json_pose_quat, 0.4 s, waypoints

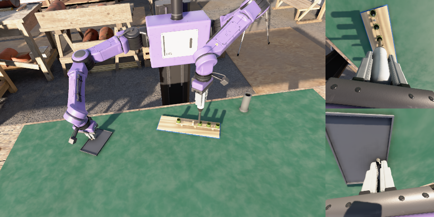R 468 -504 20, -25 0 -97, -24 -97 7, 9. L 490 33 184, -1 0 -100, 71 -70 0, 32. Base. Camera 1143 -174 779, -73 4 -68, 11 99 -7
{"right": {"position": [0.468, -0.504, 0.020], "rotation": [0.018, 0.984, -0.122, -0.127], "gripper": 0.009}, "left": {"position": [0.490, 0.033, 0.184], "rotation": [0.001, -0.923, -0.385, 0.003], "gripper": 0.032}, "base": [0.000, 0.000, 0.000]}

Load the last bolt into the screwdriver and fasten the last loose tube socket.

{"right": {"position": [0.468, -0.504, 0.018], "rotation": [0.018, 0.984, -0.121, -0.127], "gripper": 0.012}, "left": {"position": [0.490, 0.033, 0.185], "gripper": 0.000}, "base": [0.000, 0.000, 0.001]}
